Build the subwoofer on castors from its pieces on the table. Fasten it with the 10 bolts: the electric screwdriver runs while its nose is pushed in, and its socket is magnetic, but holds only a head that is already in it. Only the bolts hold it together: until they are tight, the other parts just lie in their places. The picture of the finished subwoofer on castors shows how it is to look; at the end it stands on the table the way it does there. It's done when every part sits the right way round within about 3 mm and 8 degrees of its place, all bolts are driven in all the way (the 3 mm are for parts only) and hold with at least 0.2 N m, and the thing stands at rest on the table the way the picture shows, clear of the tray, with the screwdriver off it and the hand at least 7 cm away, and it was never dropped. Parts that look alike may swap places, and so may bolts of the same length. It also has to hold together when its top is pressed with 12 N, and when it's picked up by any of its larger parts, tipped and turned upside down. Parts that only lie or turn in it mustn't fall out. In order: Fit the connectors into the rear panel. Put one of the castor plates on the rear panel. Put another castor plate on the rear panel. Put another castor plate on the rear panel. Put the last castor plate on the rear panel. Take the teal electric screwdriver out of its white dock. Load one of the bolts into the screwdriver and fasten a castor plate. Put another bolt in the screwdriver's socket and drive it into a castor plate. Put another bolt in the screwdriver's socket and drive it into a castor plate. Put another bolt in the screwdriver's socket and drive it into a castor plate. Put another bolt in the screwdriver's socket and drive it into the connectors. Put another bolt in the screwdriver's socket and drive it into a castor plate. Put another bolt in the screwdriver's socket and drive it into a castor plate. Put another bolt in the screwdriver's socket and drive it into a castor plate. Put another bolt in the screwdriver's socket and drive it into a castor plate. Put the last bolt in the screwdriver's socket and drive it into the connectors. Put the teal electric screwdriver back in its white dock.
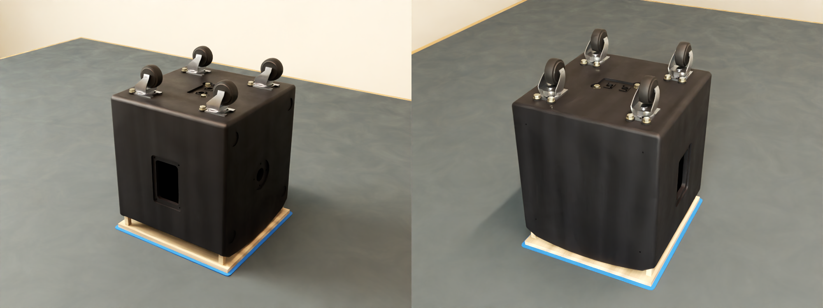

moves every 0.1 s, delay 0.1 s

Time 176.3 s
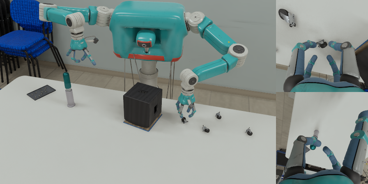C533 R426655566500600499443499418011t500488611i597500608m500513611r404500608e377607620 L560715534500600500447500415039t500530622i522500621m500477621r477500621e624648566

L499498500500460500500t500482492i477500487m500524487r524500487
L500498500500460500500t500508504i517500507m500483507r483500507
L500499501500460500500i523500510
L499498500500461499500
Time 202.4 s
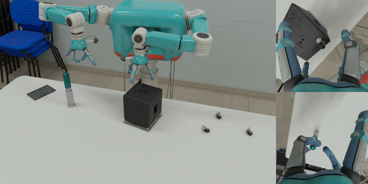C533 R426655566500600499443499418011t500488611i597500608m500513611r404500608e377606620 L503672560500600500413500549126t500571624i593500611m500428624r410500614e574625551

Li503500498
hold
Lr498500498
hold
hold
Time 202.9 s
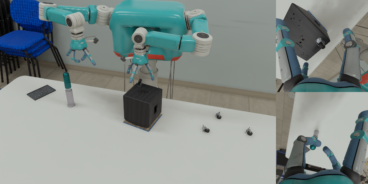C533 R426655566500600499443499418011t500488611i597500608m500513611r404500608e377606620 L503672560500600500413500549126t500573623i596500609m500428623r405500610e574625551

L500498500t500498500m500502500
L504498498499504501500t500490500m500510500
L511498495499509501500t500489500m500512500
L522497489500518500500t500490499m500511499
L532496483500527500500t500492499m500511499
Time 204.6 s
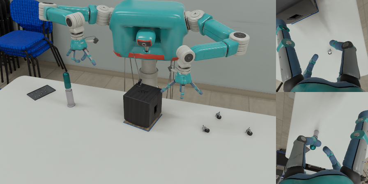C533 R426655566500600499443499418011t500488611i597500608m500513611r404500608e377606620 L557687530499600500508500600041t500531623i596500609m500477623r406500610e624631562

L533531482t500495498m500509497
L533529482t500485493i498500502m500525487r501500500
L532528483t500476485i495500504m500535474r503500503
L530527483t500478487i493500505m500529478r505500504
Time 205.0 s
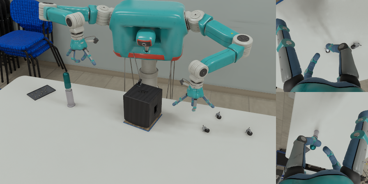C533 R426655566500600499443499418011t500488611i597500608m500513611r404500608e377606620 L572702522499600500508500600009t500516619i595500609m500494617r407500612e629636566

L525522487t500511507i497500502m500480511r502500501
L516514492t500510508i505500496r495500496
L509506496t500509506r493500494
hold
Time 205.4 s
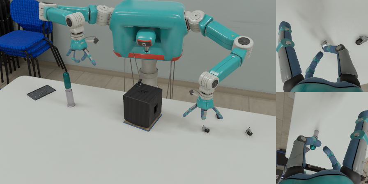C533 R426655566500600499443499418011t500488611i597500608m500513611r404500608e377606620 L581711517499600500508500600019t500518623i594500611m500486621r407500612e630639568

hold
Lr498500498
hold
hold
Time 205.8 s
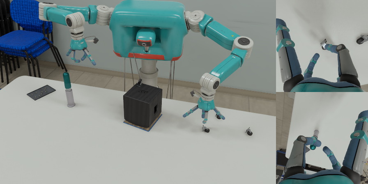C533 R426655566500600499443499418011t500488611i597500608m500513611r404500608e377606620 L581711517500600500508500600026t500520623i596500608m500480623r406500610e630639568

hold
hold
hold
hold
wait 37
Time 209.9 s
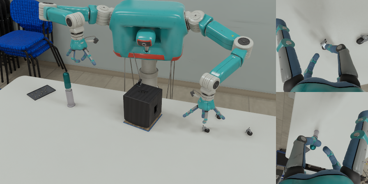C533 R426655566500600499443499418011t500488611i597500608m500513611r404500608e377606620 L581711517500600500508500600026t500520623i596500608m500480623r406500610e630639568

hold
hold
hold
hold
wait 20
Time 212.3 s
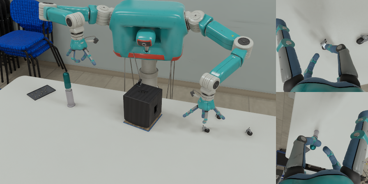C533 R426655566500600499443499418011t500488611i597500608m500513611r404500608e377606620 L581711517500600500508500600026t500520623i596500608m500480623r406500610e630639568

hold
L500499500t500495500m500505500r498500498
L500502500500501500500
L501505500t500495500m500505500
L501510500500502500500t500495500m500505500
L501515500500503500500t500495500m500505500
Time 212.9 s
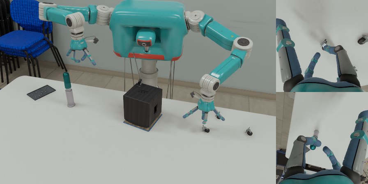C533 R426655566500600499443499418011t500488611i597500608m500513611r404500608e377606620 L581714517500600500509500600015t500513623i596500608m500486623r406500610e629640568

L501516499t500495500m500506500
L501514499500502500500t500495498m500507497r498500498
L501509501t500486491i498500502m500521487r501500500
L501504501t500479485i495500504m500529477r503500502
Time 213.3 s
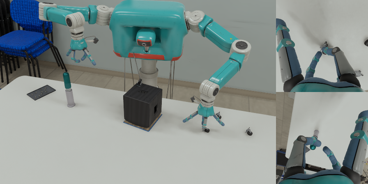C533 R426655566500600499443499418011t500488611i597500608m500513611r404500608e377606620 L582720516500600500513500599000t500505621i596500609m500495620r407500611e628644568

Lt500484489i493500505m500523483r505500504
Lt500485490i495500504m500520484r504500503
Li495500504m500520485r503500502
Lt500486491i494500504m500519486
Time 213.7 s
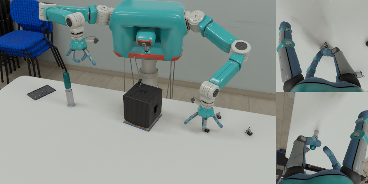C533 R426655566500600499443499418011t500488611i597500608m500513611r404500608e377606620 L582721516500600500513500599000t500504621i590500614m500497619r415500617e628644568

Lt500488492m500517488
Lt500489493i494500504m500515489r499500499
Lt500490493i494500503m500514490
Lt500491495i494500503m500512492
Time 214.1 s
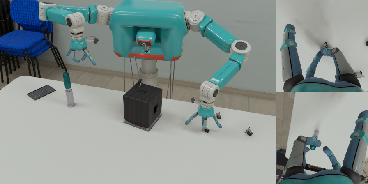C533 R426655566500600499443499418011t500488611i597500608m500513611r404500608e377606620 L582721516500600500513500599000t500505621i582500619m500497620r418500620e628644568

L500500501t500492495i496500502m500511493r497500498
L500503501i496500502
L500504501t500503502i517500488m500495503r485500488
L500503500r484500488
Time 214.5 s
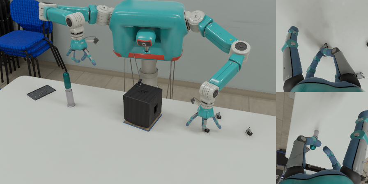C533 R426655566500600499443499418011t500488611i597500608m500513611r404500608e377606620 L582722516499600500513500599000t500505621i581500619m500495621r416500618e627644568

L501498501r486500489
Lt500504502i507500495
Lt500504502r497500497
Lt500504502
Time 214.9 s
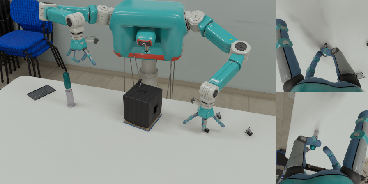C533 R426655566500600499443499418011t500488611i597500608m500513611r404500608e377606620 L582722516499600500513500599001t500506622i597500608m500492623r404500608e628644568

Lt500504502
Lt500504502
Lt500505502
hold
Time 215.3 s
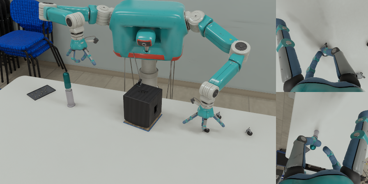C533 R426655566500600499443499418011t500488611i597500608m500513611r404500608e377606620 L582722516499600500513500599002t500507622i596500608m500492623r404500608e628644568

Lt500505503
hold
L498500501
L497501502t500505502
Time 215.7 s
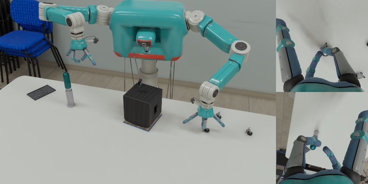C533 R426655566500600499443499418011t500488611i597500608m500513611r404500608e377606620 L581722516499600500513500599003t500508623i596500608m500492623r403500608e627644568

L496501502
L495501502
L496502502
L497502502
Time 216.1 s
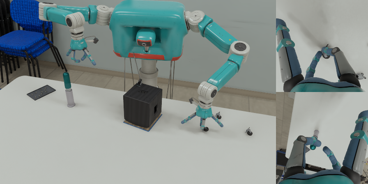C533 R426655566500600499443499418011t500488611i597500608m500513611r404500608e377606620 L580722517500600500513500599006t500511624i596500608m500492623r403500608e626645567

L497500501t500501500
L497500501t500499500
L497501501m500500501
L497501501t500497499
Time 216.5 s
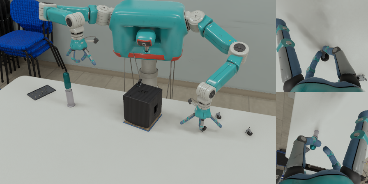C533 R426655566500600499443499418011t500488611i597500608m500513611r404500608e377606620 L578723517500600500513500599006t500511624i596500608m500492623r403500608e625646567

L497501501
L497501501
L497502501
L497502501
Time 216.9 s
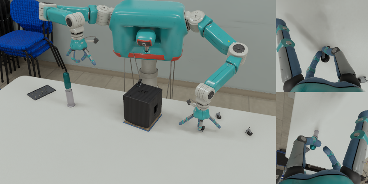C533 R426655566500600499443499418011t500488611i597500608m500513611r404500608e377606620 L577725517500600500513500599004t500509624i596500608m500492624r403500608e624647566

L496501501
L496498501
L495495501
L493492501
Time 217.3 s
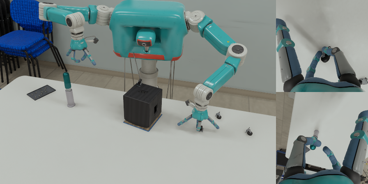C533 R426655566500600499443499418011t500488611i597500608m500513611r404500608e377606620 L575725517500600500513500599004t500509624i596500608m500492624r403500608e623647566

L494486501
L496480501
L498477501
L499478501
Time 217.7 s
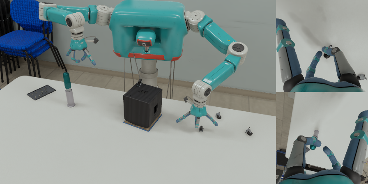C533 R426655566500600499443499418011t500488611i597500608m500513611r404500608e377606620 L573718517500600500513500599004t500509624i596500608m500492624r403500608e624644565

L500487500
L500495500
hold
hold
hold
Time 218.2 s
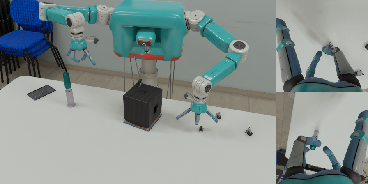C533 R426655566500600499443499418011t500488611i597500608m500513611r404500608e377606620 L573715517500600500513500599004t500509624i596500608m500492624r403500608e624642565

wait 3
Lt500505502i498500502m500495502r502500502
Lt500523506i492500507m500477506r508500507
Lt500545504i484500511m500454504r517500511
Lt500552499i480500512m500445498r521500513
Lt500541494i484500509m500456494r517500509
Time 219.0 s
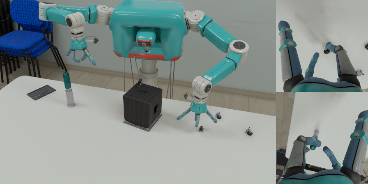C533 R426655566500600499443499418011t500488611i597500608m500513611r404500608e377606620 L573715517500600500513500599066t500541630i586500617m500462630r415500617e624642565

hold
Lr504500502
hold
Li499500500
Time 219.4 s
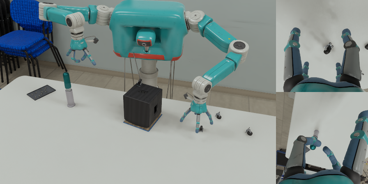C533 R426655566500600499443499418011t500488611i597500608m500513611r404500608e377606620 L573715517500600500513500599126t500572624i574500623m500429624r427500623e624642565

hold
hold
hold
Lt500494500i494500500m500505500r506500500
L502497500t500488500i488500500m500511500r512500500
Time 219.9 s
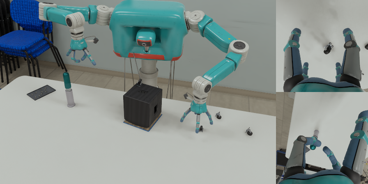C533 R426655566500600499443499418011t500488611i597500608m500513611r404500608e377606620 L573715517500600500513500599125t500569624i569500624m500431624r431500624e624642565

L503497499t500489500i489500500m500511500r511500500
L505498499t500491499i490500499m500510499r510500499
L507498499499500499500t500494499i490500499m500510499r510500499
L508498498t500495500i489500500m500510500r511500500
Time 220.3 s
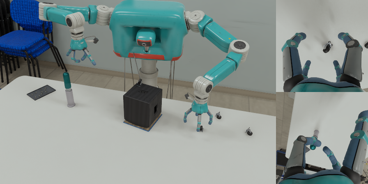C533 R426655566500600499443499418011t500488611i597500608m500513611r404500608e377606620 L575715516500600500513500599101t500558623i556500623m500444623r444500623e625642565

L508498498t500495500i488500500m500512500r512500500
L508497499t500494500i488500500m500512500r512500500
L507497499t500492500i488500500m500511500r512500500
L505497499t500491500i488500500m500512500r512500500
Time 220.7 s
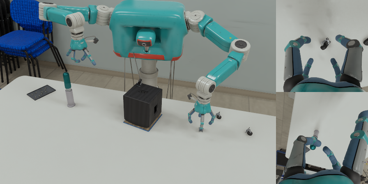C533 R426655566500600499443499418011t500488611i597500608m500513611r404500608e377606620 L578715515500600499513500599080t500550623i542500623m500457623r457500623e626641566

Lt500491500i488500500m500512500r512500500
Lt500492500i490500500m500511500r511500500
Lt500488500i495500500m500506500r505500500
Lt500488500i496500500m500504500r504500500
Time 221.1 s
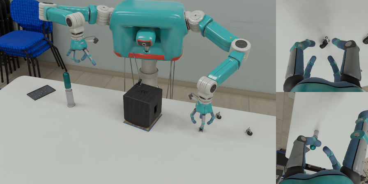C533 R426655566500600499443499418011t500488611i597500608m500513611r404500608e377606620 L579714515500600499513500599056t500539623i531500623m500469623r469500623e627641566

Lt500498499i496500499m500504499r504500499
Lt500489496i480500493m500520493r520500493
Lt500478491i467500483m500533483r533500483
Lt500473487i465500477m500535477r535500477
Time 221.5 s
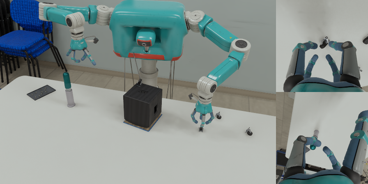C533 R426655566500600499443499418011t500488611i597500608m500513611r404500608e377606620 L579714515500600499513500599023t500523619i513500617m500487617r487500617e627641566

Lt500506504i516500506m500484506r484500506
hold
Lt500516508
hold
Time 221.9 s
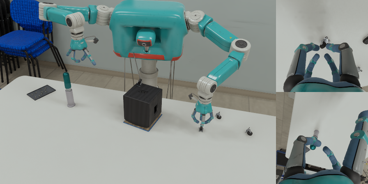C533 R426655566500600499443499418011t500488611i597500608m500513611r404500608e377606620 L579714515500600499513500599039t500527623i525500622m500475622r475500622e627641566

hold
hold
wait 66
L501499501
L501502501500502500500
